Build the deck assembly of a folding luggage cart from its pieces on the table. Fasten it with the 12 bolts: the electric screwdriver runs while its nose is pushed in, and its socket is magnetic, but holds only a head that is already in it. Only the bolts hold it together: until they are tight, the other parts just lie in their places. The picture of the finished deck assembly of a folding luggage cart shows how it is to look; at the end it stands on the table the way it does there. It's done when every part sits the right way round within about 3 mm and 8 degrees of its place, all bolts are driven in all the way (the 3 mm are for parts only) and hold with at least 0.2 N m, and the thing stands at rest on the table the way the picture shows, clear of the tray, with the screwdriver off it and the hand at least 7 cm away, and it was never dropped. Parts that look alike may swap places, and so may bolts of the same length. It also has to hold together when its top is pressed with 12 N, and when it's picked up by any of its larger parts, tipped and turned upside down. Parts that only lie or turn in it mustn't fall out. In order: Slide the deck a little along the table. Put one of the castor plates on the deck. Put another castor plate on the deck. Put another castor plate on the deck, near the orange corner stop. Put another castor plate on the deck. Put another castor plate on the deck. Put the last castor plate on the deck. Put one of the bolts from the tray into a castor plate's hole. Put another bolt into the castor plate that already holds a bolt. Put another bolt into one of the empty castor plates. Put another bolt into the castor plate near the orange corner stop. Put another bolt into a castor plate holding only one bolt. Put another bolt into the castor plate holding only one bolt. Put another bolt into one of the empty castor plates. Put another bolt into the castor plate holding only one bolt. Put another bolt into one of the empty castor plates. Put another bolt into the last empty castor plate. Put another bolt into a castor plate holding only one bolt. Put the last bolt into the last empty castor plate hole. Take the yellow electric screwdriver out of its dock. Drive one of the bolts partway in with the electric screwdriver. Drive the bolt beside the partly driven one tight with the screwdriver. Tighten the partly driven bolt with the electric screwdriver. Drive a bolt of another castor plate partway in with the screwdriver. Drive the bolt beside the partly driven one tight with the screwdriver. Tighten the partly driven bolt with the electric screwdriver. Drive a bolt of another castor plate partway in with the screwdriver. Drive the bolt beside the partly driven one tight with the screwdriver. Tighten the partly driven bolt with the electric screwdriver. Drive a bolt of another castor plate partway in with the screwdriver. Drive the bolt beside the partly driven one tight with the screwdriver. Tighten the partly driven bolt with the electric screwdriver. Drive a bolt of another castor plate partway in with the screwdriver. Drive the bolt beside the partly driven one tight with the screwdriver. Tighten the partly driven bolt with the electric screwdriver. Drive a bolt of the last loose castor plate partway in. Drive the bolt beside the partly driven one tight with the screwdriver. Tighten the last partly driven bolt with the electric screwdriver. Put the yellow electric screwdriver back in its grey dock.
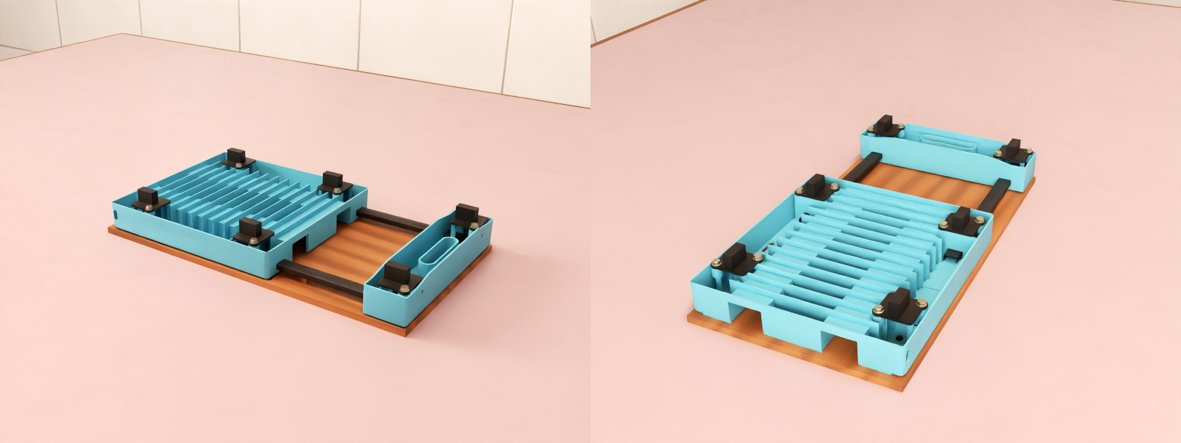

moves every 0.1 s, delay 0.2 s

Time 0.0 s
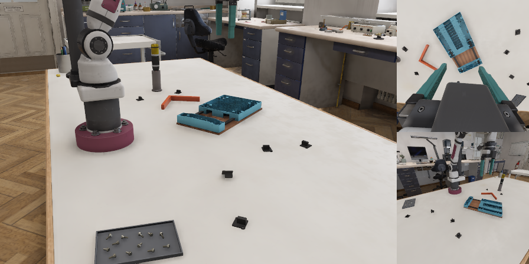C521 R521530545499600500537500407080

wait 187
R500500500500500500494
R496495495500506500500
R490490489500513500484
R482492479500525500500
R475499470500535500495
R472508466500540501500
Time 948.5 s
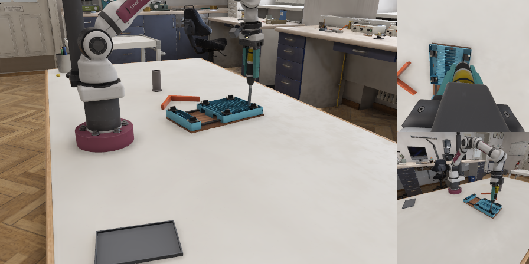C521 R547565553506600504557500418034

R511504506494500508500
R508505505495501506500
R504505503498501503500
hold
R501501501
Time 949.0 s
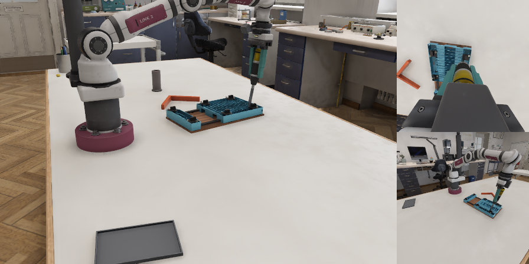C521 R550566556491599494557500418034

R501499501
hold
hold
hold
hold
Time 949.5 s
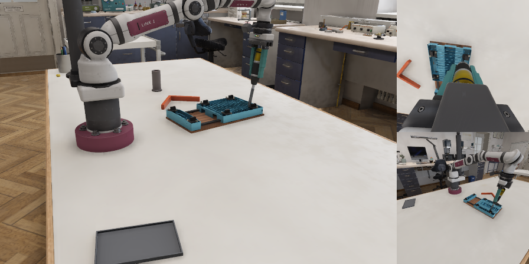C521 R551566556490599493557500418034

hold
hold
hold
R499501499501500499500
R497500498502500497500
R495499497503500495500
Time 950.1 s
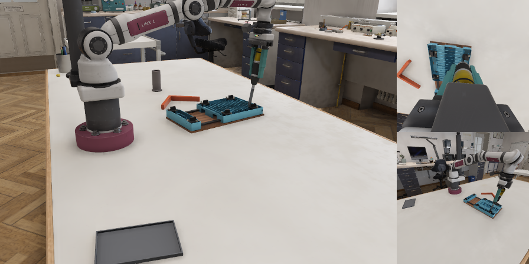C521 R551566556490599493557500418034

R493499496504500494500
R492499495505499493500
R491499494505499493500
R492500495505500494500
R493501496504500495500
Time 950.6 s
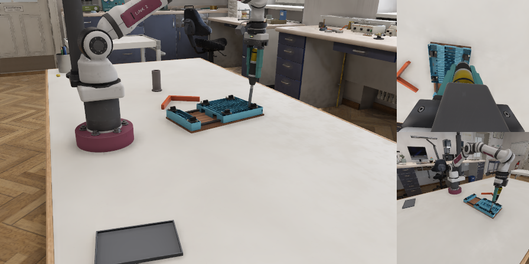C521 R548566554500600499557499418034

R496501498502500497500
hold
R500502500
R500503500
R500504500
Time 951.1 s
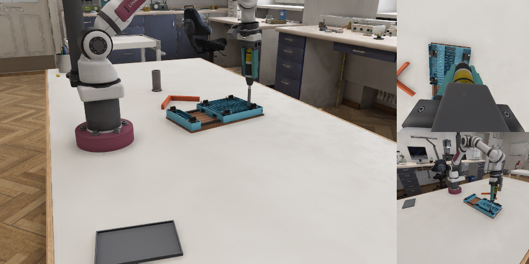C521 R545565553509599505557499418034

R500505500
hold
hold
hold
hold
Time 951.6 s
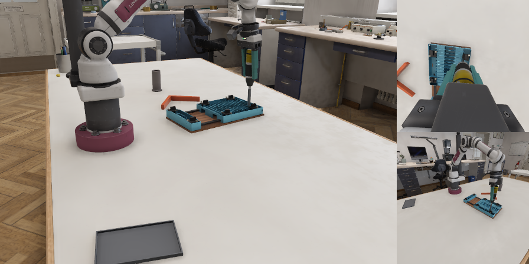C521 R546566553509599505557499418034

hold
hold
hold
hold
hold
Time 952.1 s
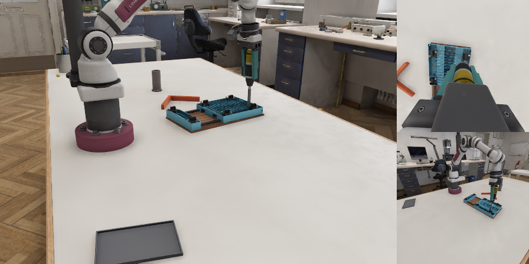C521 R545566553509599505557499418034

R500502500
R500500500
R500498501
hold
R500499500
